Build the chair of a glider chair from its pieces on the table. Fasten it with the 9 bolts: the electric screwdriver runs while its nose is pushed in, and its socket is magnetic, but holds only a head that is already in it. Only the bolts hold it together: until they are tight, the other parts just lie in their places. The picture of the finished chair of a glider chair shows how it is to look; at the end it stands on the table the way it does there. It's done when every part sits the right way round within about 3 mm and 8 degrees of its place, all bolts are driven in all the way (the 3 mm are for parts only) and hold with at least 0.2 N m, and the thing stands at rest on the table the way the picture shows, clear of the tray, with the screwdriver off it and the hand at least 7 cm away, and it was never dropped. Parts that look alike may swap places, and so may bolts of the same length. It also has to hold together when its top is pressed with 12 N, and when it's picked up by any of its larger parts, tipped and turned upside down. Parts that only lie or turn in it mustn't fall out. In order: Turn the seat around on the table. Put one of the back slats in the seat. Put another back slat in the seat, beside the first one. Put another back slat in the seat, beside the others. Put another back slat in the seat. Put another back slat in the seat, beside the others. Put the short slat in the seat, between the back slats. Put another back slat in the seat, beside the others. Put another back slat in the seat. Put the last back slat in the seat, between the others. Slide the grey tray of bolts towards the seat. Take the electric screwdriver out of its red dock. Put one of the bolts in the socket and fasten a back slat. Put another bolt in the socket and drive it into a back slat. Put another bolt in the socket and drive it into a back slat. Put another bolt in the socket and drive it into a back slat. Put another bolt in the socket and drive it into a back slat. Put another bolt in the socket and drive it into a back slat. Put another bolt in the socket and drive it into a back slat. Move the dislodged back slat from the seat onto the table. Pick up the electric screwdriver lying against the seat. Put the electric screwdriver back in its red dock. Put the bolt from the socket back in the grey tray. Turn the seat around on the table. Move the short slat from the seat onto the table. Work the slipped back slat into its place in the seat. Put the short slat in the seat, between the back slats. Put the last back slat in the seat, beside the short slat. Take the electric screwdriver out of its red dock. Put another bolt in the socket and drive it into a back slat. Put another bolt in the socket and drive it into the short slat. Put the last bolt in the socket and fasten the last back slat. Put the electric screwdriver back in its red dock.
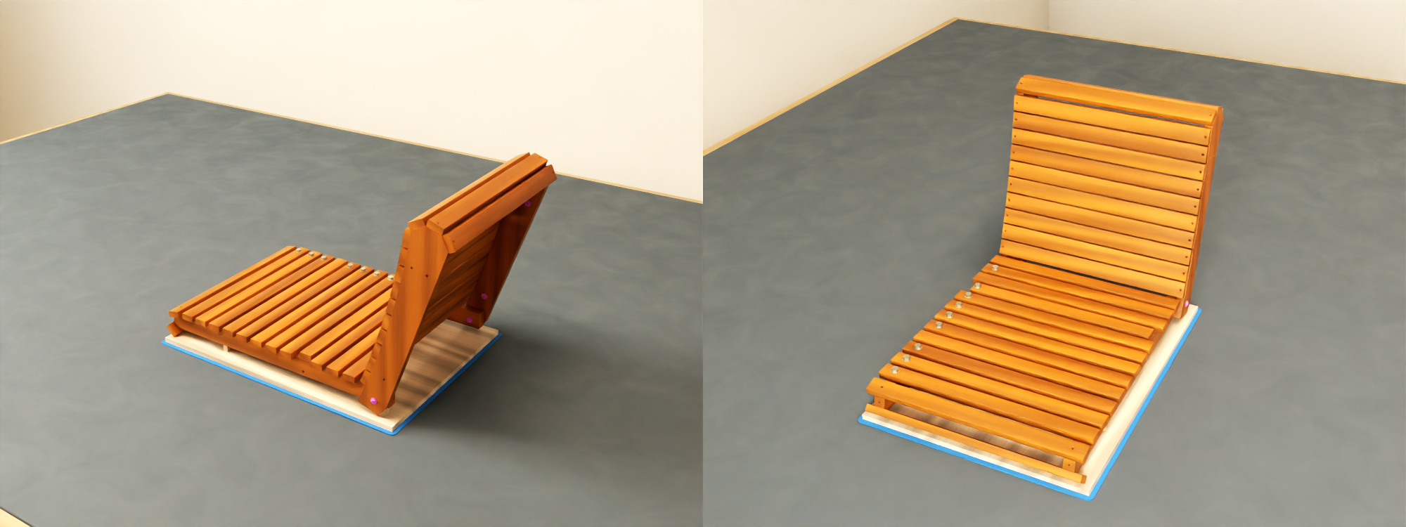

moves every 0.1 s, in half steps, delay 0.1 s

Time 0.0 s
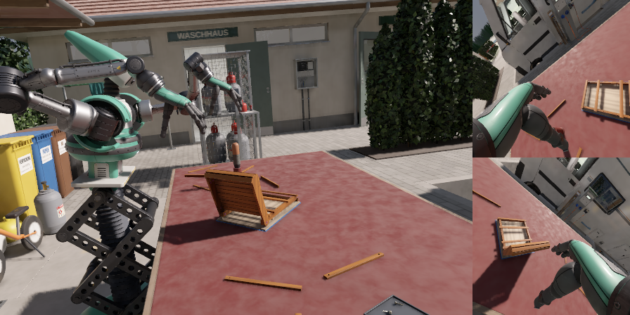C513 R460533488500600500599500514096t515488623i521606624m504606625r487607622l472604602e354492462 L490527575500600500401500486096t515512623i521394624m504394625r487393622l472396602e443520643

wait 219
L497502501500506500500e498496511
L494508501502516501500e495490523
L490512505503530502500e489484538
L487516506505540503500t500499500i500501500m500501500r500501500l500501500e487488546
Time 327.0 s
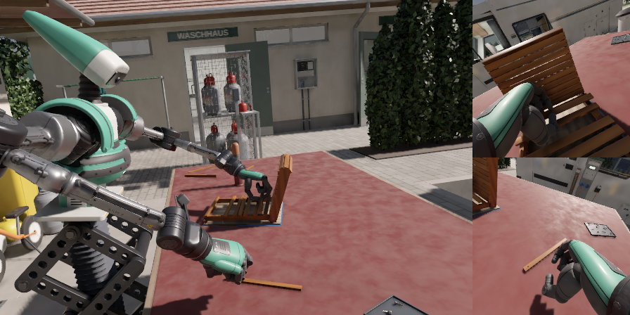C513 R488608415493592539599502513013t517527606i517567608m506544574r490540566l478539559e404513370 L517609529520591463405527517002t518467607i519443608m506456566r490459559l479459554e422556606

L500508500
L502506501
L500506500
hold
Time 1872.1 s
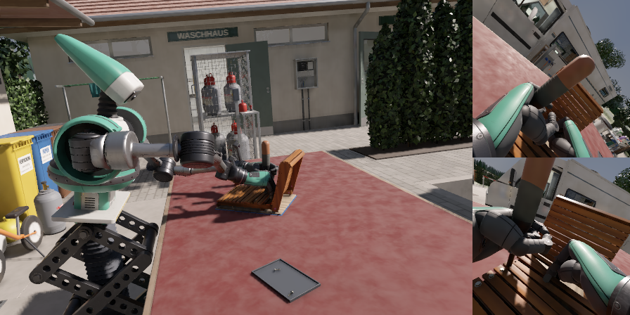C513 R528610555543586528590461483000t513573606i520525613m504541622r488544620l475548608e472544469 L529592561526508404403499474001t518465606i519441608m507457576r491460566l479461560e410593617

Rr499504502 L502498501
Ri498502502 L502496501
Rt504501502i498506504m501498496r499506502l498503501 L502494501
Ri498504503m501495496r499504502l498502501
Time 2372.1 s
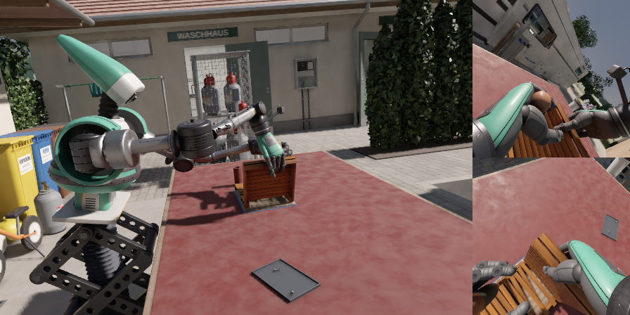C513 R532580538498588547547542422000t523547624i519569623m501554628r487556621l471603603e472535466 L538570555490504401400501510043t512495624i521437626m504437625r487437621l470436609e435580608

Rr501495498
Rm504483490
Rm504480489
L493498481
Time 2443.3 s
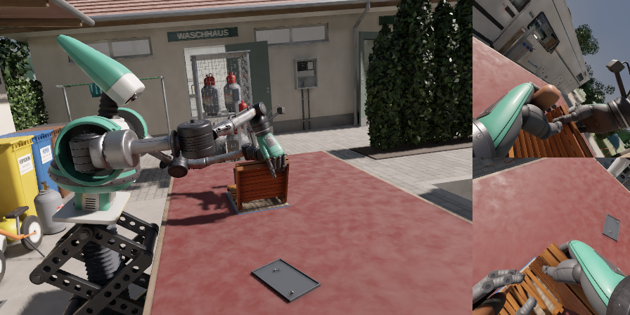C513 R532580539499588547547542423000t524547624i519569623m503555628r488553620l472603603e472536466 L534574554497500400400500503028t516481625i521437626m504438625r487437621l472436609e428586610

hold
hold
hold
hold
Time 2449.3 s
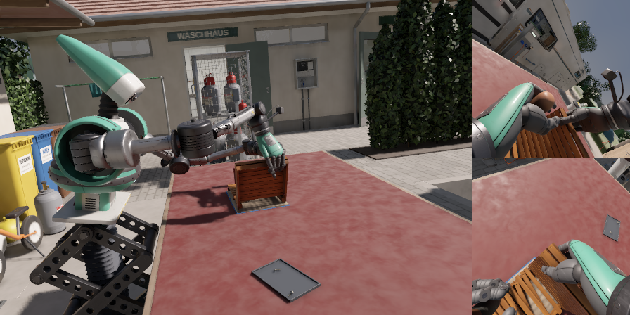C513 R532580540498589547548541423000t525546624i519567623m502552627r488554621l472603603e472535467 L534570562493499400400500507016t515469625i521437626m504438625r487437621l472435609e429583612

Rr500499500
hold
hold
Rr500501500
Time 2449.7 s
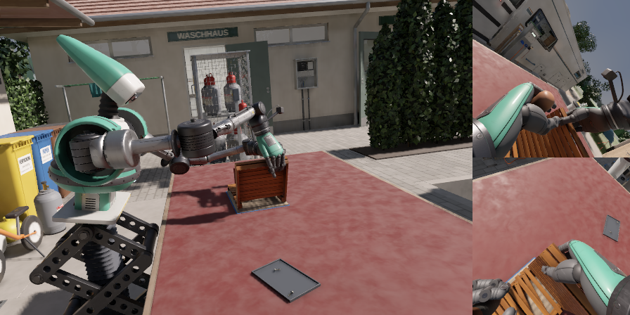C513 R532580540498589546548541423000t525546624i519567623m502552627r488554621l472603603e472535467 L534570562493499400400500507016t515469625i521437626m504438625r487437621l472435609e429583612

Rr500502500
hold
Rr500499500
Rr501497499
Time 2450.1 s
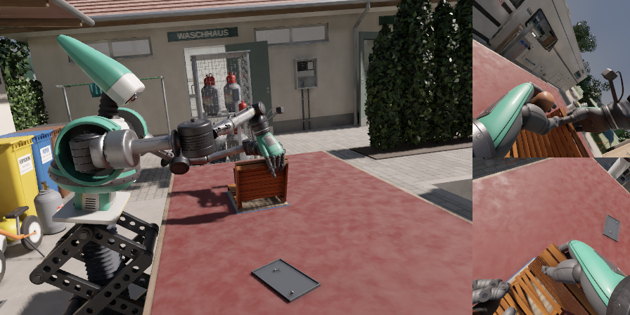C513 R532580540498589546548541423000t525546624i519567623m502552627r487555621l472603603e472535467 L534570562493499400400500507016t515469625i521437626m504438625r487437621l472435609e429583612

hold
Rr501500500
hold
hold
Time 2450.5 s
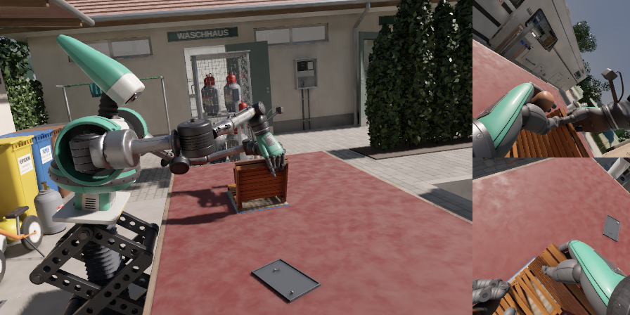C513 R532580540498589546548541423000t525546624i519567623m502552627r488553620l472603603e472535467 L534570562493499400400500507016t515469625i521437626m504438625r487437621l472435609e429583612

Rr500499500
hold
hold
Ri501487497r500501500
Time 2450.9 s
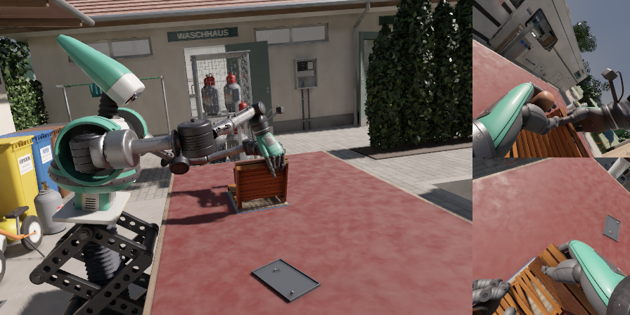C513 R532580540498588547548542423000t525546624i519568623m502552627r488554621l472603603e472535467 L534570562493499400400500507016t515469625i521437626m504438625r487437621l472435609e429583612

Rr500502500
Ri501489498
Rr501500500
Rr501497499
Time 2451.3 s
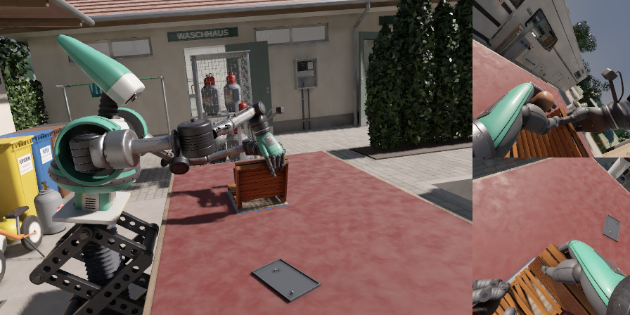C513 R532580540498589546548541423000t525546624i519566622m502552627r488555621l472603603e472535467 L534570562493499400400500507016t515469625i521437626m504438625r487437621l472435609e429583612

hold
hold
hold
Rr500501500
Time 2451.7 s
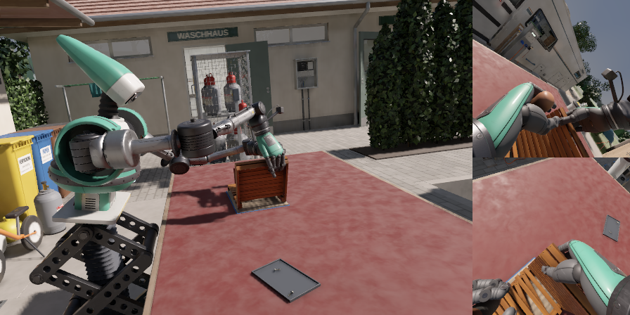C513 R532580540498589546548541423000t525546624i519567623m502552627r488552620l472603603e472535467 L534570562493499400400500507016t515469625i521437626m504438625r487437621l472435609e429583612

hold
Rr500499500
hold
hold
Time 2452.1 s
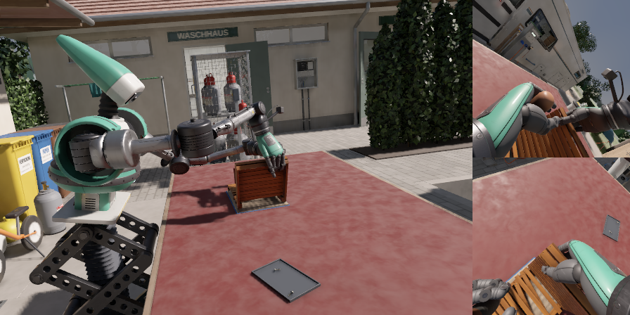C513 R532580540498589547548542423000t525546624i519567623m502552627r488553620l472603603e472535467 L534570562493499400400500507016t515469625i521437626m504438625r487437621l472435609e429583612

Rr500502501
hold
Rr500503501
Rr500501500
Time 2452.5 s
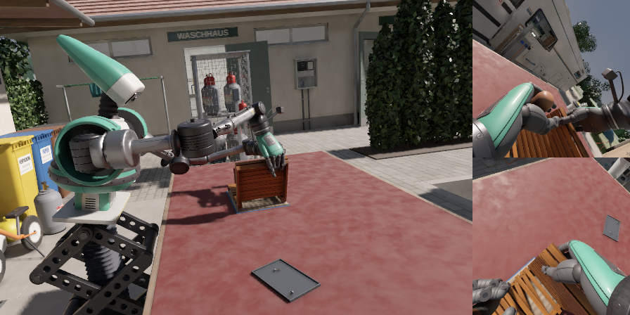C513 R532580540498589546548541423000t526546624i519567623m502552627r488553620l472603603e472535467 L534570562493499400400500507016t515469625i521437626m504438625r487437621l472435609e429583612

Rr500499500
Rr500498499
hold
Rr500501500
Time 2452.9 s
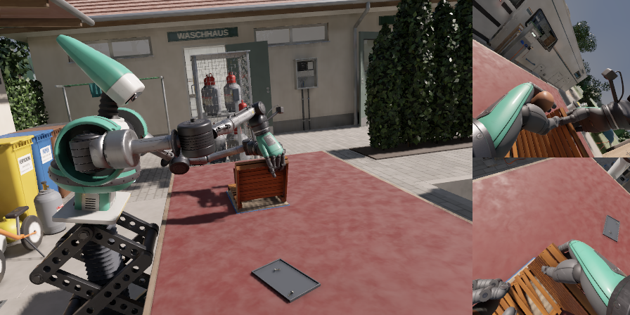C513 R532580540498589546548541423000t525546624i519567623m502552627r488553620l472603603e472535467 L534570562493499400400500507016t515469625i521437626m504438625r487437621l472435609e429583612

Rr500501500
Rr500499500
Rr500498499
hold
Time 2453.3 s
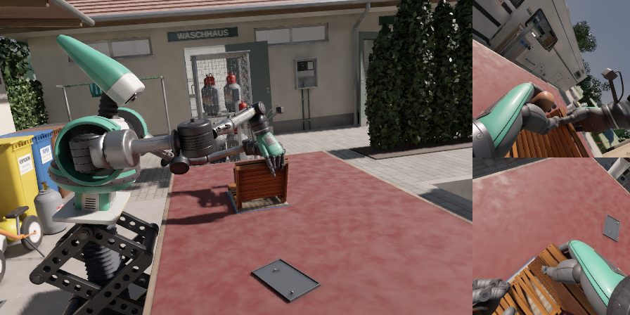C513 R532580540498589546548541423000t525546624i519567623m502552627r488554620l472603603e472535467 L534570562493499400400500507016t515469625i521437626m504438625r487437621l472435609e429583612

Rr500501500
Rr500501501
hold
Rr500499500
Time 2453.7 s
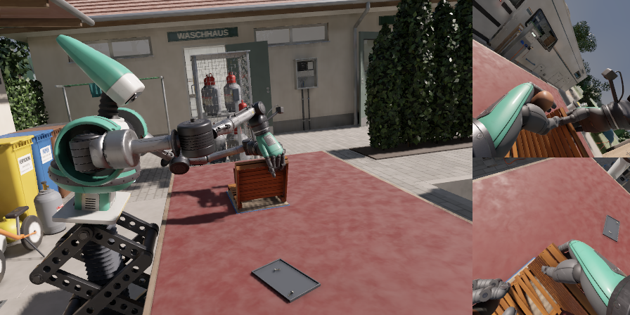C513 R532580540498589546548541423000t526546624i519567623m502552627r488553620l472603603e472535467 L534570562493499400400500507016t515469625i521437626m504438625r487437621l472435609e429583612

Rr500501500
Ri501488497
hold
Ri501489498r500499500
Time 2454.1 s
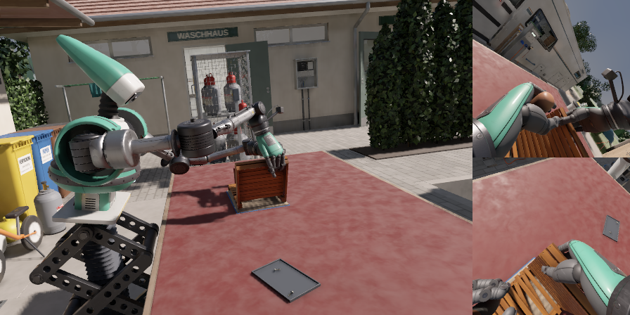C513 R532580540498589546548541423000t525546624i519566622m502552627r488554620l472603603e472535467 L534570562493499400400500507016t515469625i521437626m504438625r487437621l472435609e429583612

Rr501498499
Ri501490499
Rr501500500
Ri501489498r500499500
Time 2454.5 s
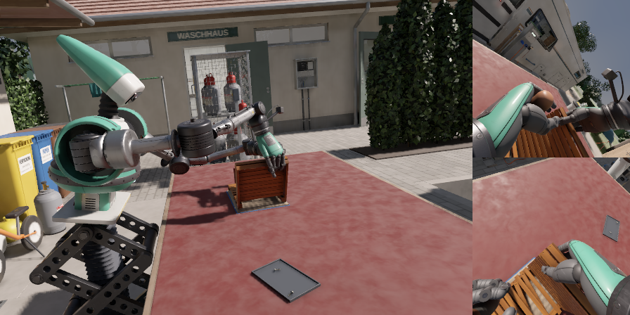C513 R532580540498589546548541423000t526546624i519567623m502552627r488553620l472603603e472535467 L534570562493499400400500507016t515469625i521437626m504438625r487437621l472435609e429583612

Ri501488497
Rm503484491r500499500
Rm503482490r500501501
Rt497541473m503484491r500502501
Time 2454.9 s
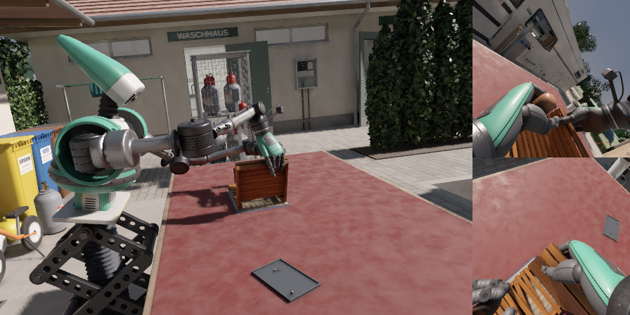C513 R532580540498589546548541423000t526546624i520566622m502552627r488552620l472603603e472535467 L534570562493499400400500507016t515469625i521437626m504438625r487437621l472435609e429583612

Rt497542473m503482490r500503501
R500502500t498531484i500493499m502487494r500502500
Rt499509497i500498500m501496499r500499500
Rt500499500i500501500m500501500
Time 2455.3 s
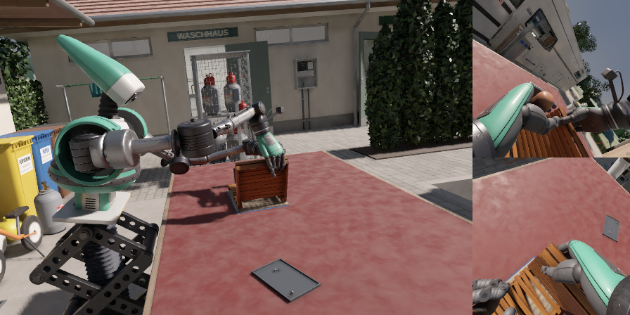C513 R532580540498589546548541423000t526546624i520566622m503552627r488555621l472603603e472535467 L534570562493499400400500507016t515469625i521437626m504438625r487437621l472435609e429583612

Rt499499500i500501500m500502500r500500499
R499502502t499499500i500501500m500503500r500502500
Rt499499499i500502500m500503499r500503500
Rt497492499i500507501m500507499r500509501
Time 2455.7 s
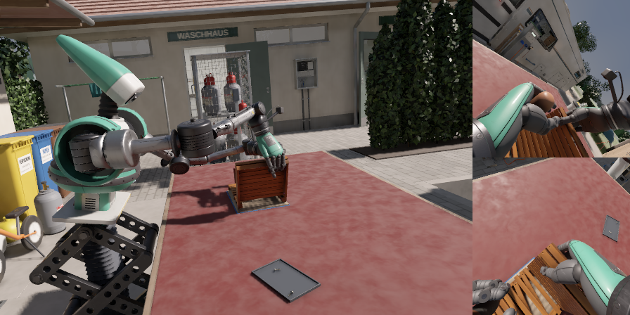C513 R532580540499589546548541423004t527542625i520569622m503554627r488554620l472603603e472535467 L534570562493499400400500507016t515469625i521437626m504438625r487437621l472435609e429583612

Rt492480499i501518502m500512498r500513501l500501499
Rt491477500i501523502m501516499r500518501
Rt493477500i501519502m501516499r500519501
Rt496482500i500516501m501520500r500515501l500501500
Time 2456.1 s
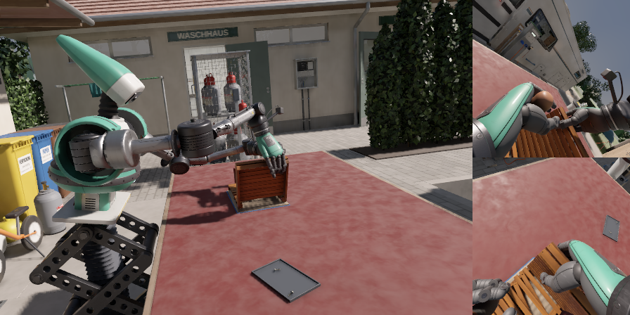C513 R532580540499589546548541423034t520526624i520585625m503565625r488567621l472603603e472535467 L533570562493499400400500507016t515469625i521437626m504438625r487437621l472435609e429583612

Rr500512500l500501500
Rt498494500i500503500
Ri500498500
hold
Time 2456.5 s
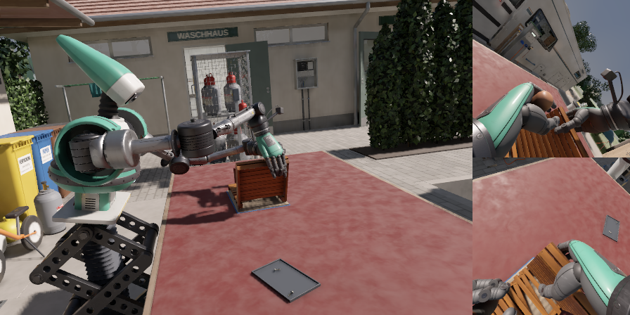C513 R532580540499589546548541423069t516509624i521601626m504585625r488585622l472604602e472535467 L534570562493499400400500507016t515469625i521437626m504438625r487437621l472435609e429583612

Ri500497500
Ri500497500
Ri500496500
Ri500496500
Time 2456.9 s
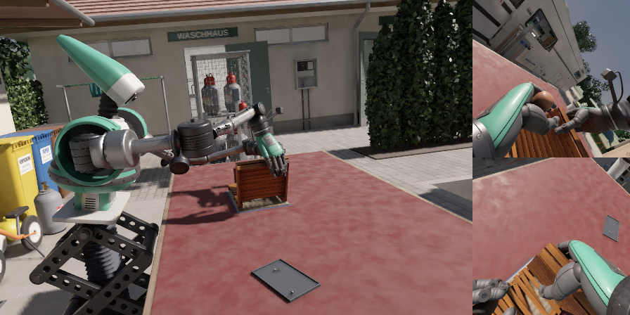C513 R532580540499589546548541423068t515508624i521597626m504585625r488586622l472604602e472535467 L534570562493499400400500507016t515469625i521437626m504438625r487437621l472435609e429583612

Ri500496500
Ri501496500
Ri501496500
Ri500495500
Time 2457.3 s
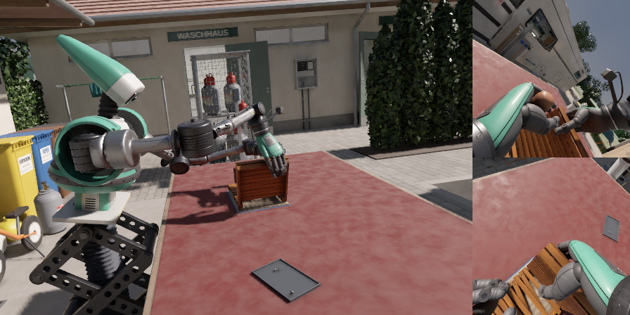C513 R532580540499589546548541423065t515508624i521592626m504585625r488586622l472604602e472535467 L533570562493499400400500507016t515469625i521437626m504438625r487437621l472435609e429583612

Ri500495500
R494498498
R480498494
R461498491500504500500
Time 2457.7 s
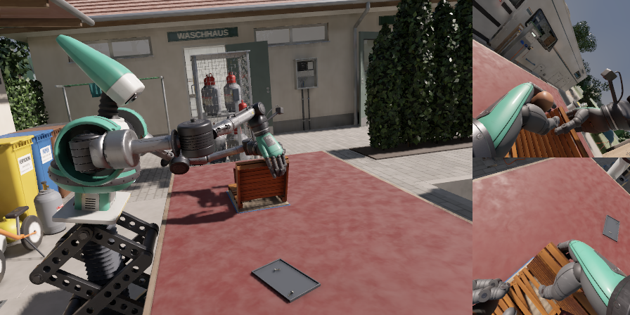C513 R531580540499589546548541423062t515508624i521586626m504585625r488586622l472604602e472535467 L534570562493499400400500507016t515469625i521437626m504438625r487437621l472435609e429583612

R441498488500514500500
R429498487500526500500
R422498487500534500500e498500475
R427500488501532503500
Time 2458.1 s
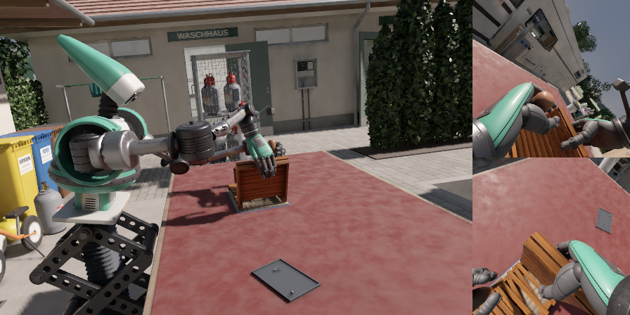C513 R521580538503589546541540418062t515508624i521585626m504585625r488586622l472604602e472536461 L534570562493499400400500507016t515469625i521437626m504438625r487437621l472435609e429583612

R446502491499520502500
R468504494l500499501
R487502498l500498501
Rl500497502
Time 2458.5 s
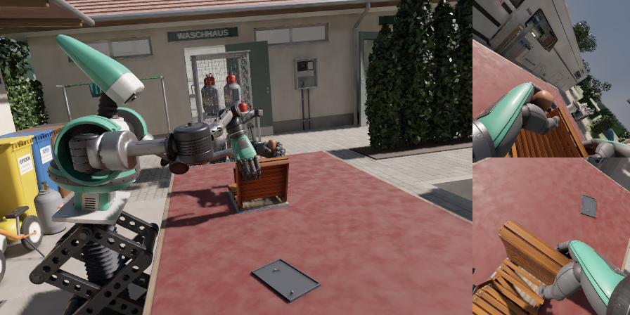C513 R510580536510589545529540413062t515508624i521585626m504585625r488586622l472604602e471537458 L533570562493499400400500507016t515469625i521437626m504438625r487437621l472435609e429583612

R499500502502500501500l500497502
Rt500503500i500498500m500497500r500497500l501500500
Rt500505500i500496500m500495500r500495500l501497501
Ri500496500m500495500l500496502
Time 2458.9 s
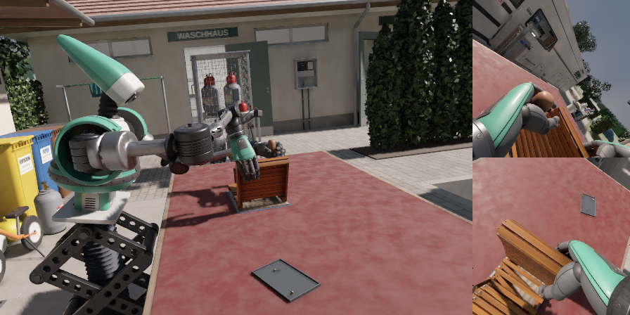C513 R510580536510589545528541413061t515509624i521585626m504585625r488585622l472601604e471537457 L533570562493499400400500507016t515469625i521437626m504438625r487437621l472435609e429583612

Rt500504500i500496500m500495500r500495500l500496502
Rt500504500i500495500m500495500r500495500l500495502
Ri500495500m500495500r499495500
Rt500503500i500495500m500495500r499495500
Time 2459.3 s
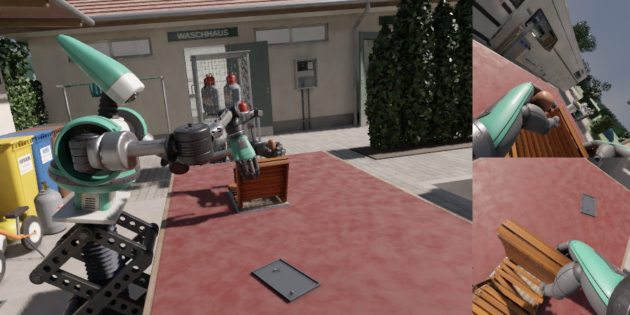C513 R510580536510589545528541413050t515514624i521580626m504578625r488579622l473595607e471537457 L533570562493499400400500507016t515469625i521437626m504438625r487437621l472435609e429583612

Rt500503500i500494500m500495500r500495500l500496501
Rt500503500i500494500m500495500r500495500l500492501
Rt500504500i500494500m500495500r500494500l500492501
Ri500500499m500495500r500495500l500494500
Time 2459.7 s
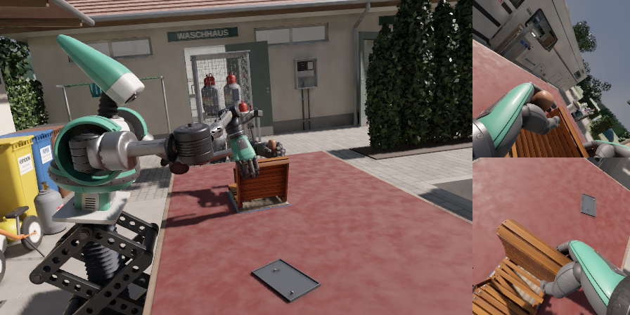C513 R510580536510589545528541413040t515518624i521573626m504572625r488573622l473588609e471537457 L534570562493499400400500507016t515469625i521437626m504438625r487437621l472435609e429583612

Rt500504500i500501500m500495500r500494500l500495500
Rt500504500m500495500r500494500l500495500
Rt500504500m500495500r500494500l500494500
Rt500504500m500495500r500494500l500495500
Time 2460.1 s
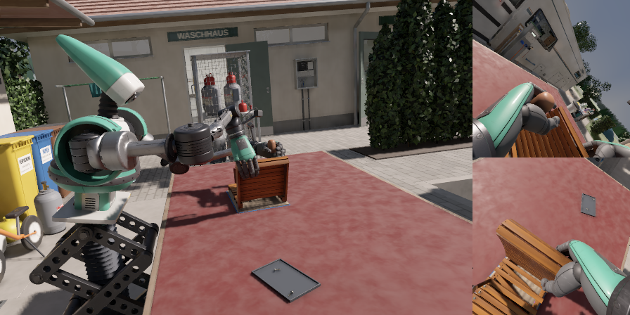C513 R510580536510589545528541413033t515522624i521573626m504566625r487565622l473580609e471537457 L533570562493499400400500507016t515469625i521437626m504438625r487437621l472435609e429583612

Rt500504500m500495500r500494500l500495500
Rt500504500m500495500r500494500l500495500
Rt500504500m500495500r500494500l500495500
Rt500504500m500495500r500497500l500495500
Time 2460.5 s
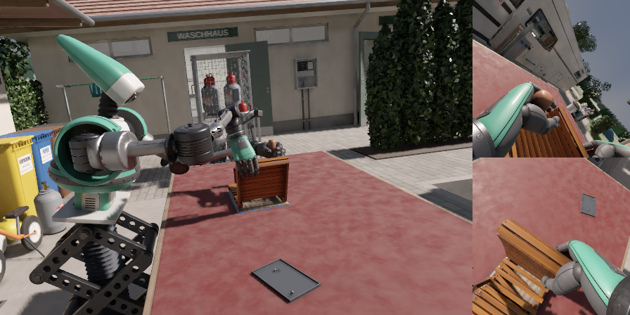C513 R510580536510589545528541413025t515526624i521573626m504560625r487558622l472574609e471537457 L534570562493499400400500507016t515469625i521437626m504438625r487437621l472435609e429583612

Rt500504500m500495500r500500499l500495500
Rt500504500m500495500l500495500
Rt500504500m500498500l500495500
Rt500505500m500500499l501500500
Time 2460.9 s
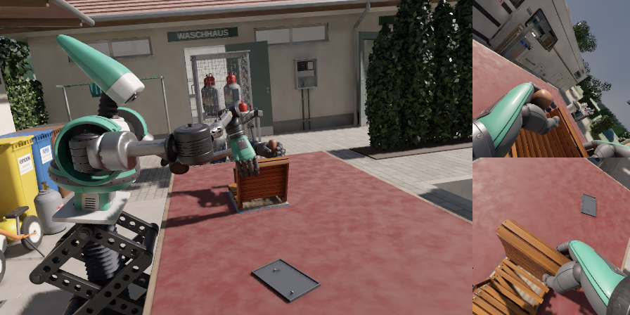C513 R510580536510589545528541413018t515531624i521573626m504554626r487556621l472568609e471537457 L534570562493499400400500507016t515469625i521437626m504438625r487437621l472435609e429583612

Rt500505500l500502500
Rt500501499i500498499m500498499l501500500
Rt501518493i500488497m500493498r500499500l500499500
Rt504532483i499480494m500489495r501496499
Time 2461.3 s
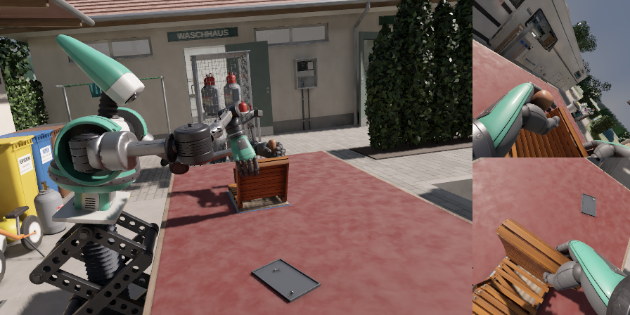C513 R510580536510589545529541414014t516535625i521573626m504554625r487557621l472568609e471537457 L533570562493499400400500507016t515469625i521437626m504438625r487437621l472435609e429583612

Rt505540477i499478493m501487493r501495498l500498500
Ri499485496r501495498l501497500
Ri500490498m501487493r500497499
Rt505539476i499492499r500499500l500497500
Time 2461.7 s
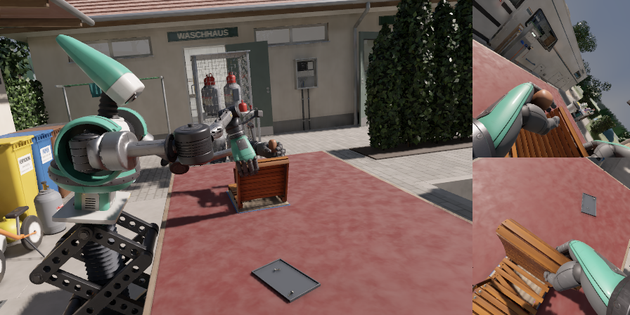C513 R510581536509588546528542414004t516537623i521560622m507552625r488553620l473565609e471537457 L534570562493499400400500507016t515469625i521437626m504438625r487437621l472435609e429583612

Rr500500501
Rt506539477i500490498r500501501
Ri500489497r500502501l502498500
Rr500503501
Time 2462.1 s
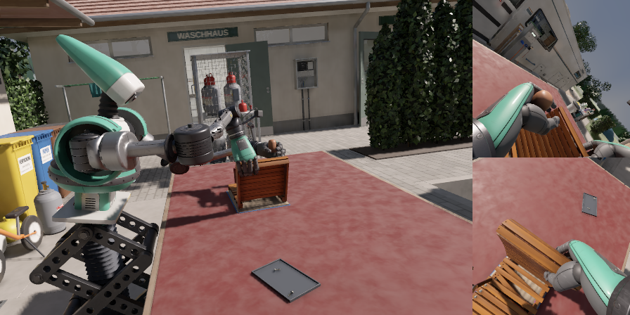C513 R510581536509588547529542414005t516537623i521563623m502551624r487553620l472563609e471537457 L534570562493499400400500507016t515469625i521437626m504438625r487437621l472435609e429583612

Rt505539477r501502501
Rt505539477i500491498m504485492r501495498l501497499
hold
hold
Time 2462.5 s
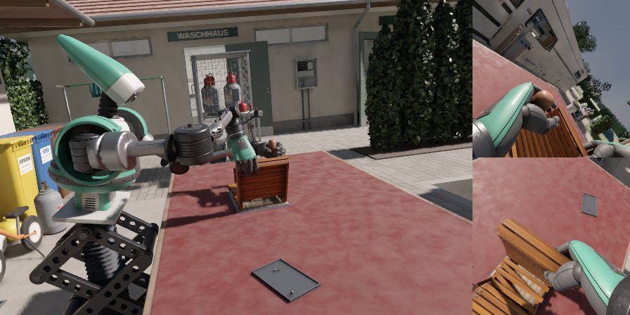C513 R510581536509588546529542414002t516539623i521560622m502551625r487555621l473562609e471537457 L534570562493499400400500507016t515469625i521437626m504438625r487437621l472435609e429583612

Rm503485492r501497499
Rm503484492r501499500
R500498500
Rr500499500
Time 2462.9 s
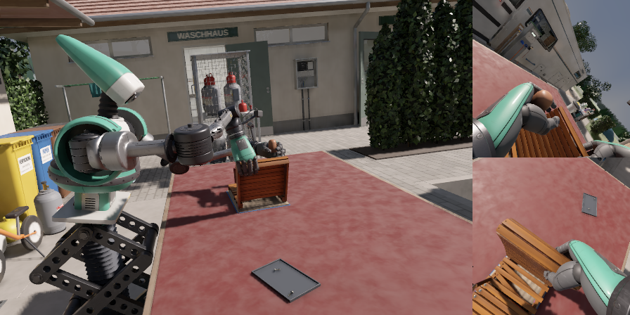C513 R510581536509588546529542414001t517539623i521560622m504551625r488552620l473560608e471537457 L533570562493499400400500507016t515469625i521437626m504438625r487437621l472435609e429583612

Rt503539477m501484491
Rm501484490l499500500
Rr500498499
hold
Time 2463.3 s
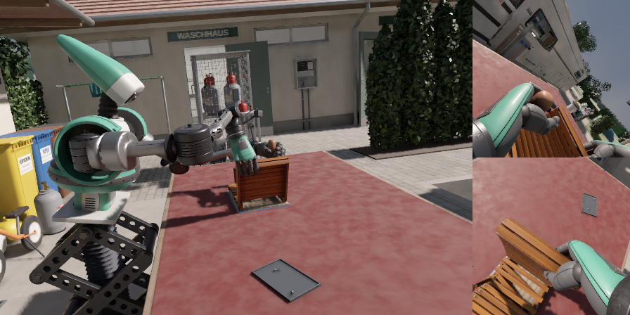C513 R510581536509588546529542414001t517539623i521560622m504551625r488552620l473560608e471537457 L533570562493499400400500507016t515469625i521437626m504438625r487437621l473435609e429583612

Rt504538477i499492498l500499500
hold
Rt505539477i499486495m501485493
hold
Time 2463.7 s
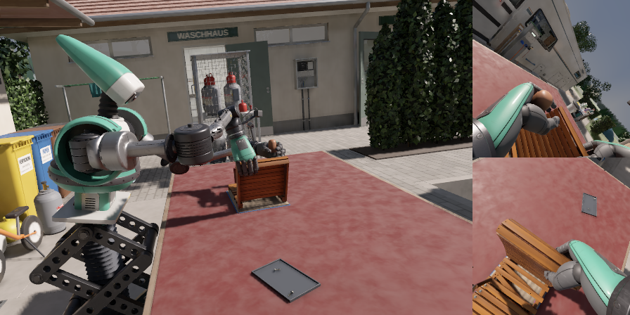C513 R510580536510588546529542414000t516540623i521559622m504551625r488551619l473561608e471537457 L534570562493499400400500507016t515469625i521437626m504438625r487437621l473435609e429583612

hold
Rt504540476i500490497m500485492
Rm500485491
hold
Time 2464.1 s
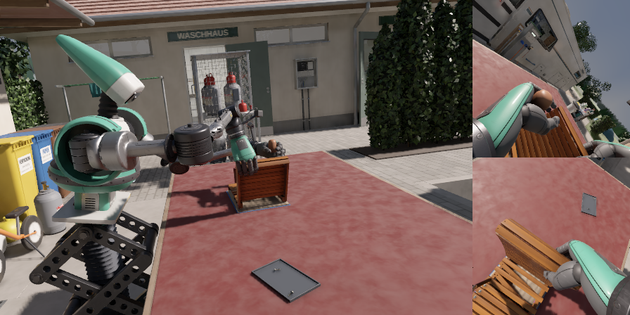C513 R510580536509588546528542414000t517539623i520556621m505551626r488550619l473560608e471537457 L533570562493499400400500507016t515469625i521437626m504438625r487437621l473435609e429583612

hold
Ri499488496m502487493
Rm502485492
hold
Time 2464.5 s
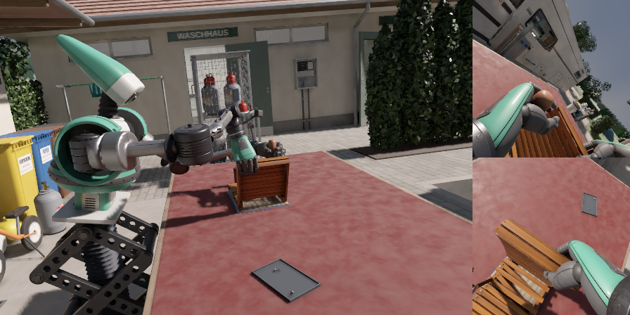C513 R510580536509588547528543414000t517539623i521556621m503550626r488550619l473560608e471537457 L534570562493499400400500507016t515469625i521437626m504438625r487437621l473435609e429583612

Ri500488496
hold
Rm501487492
Rm501485492
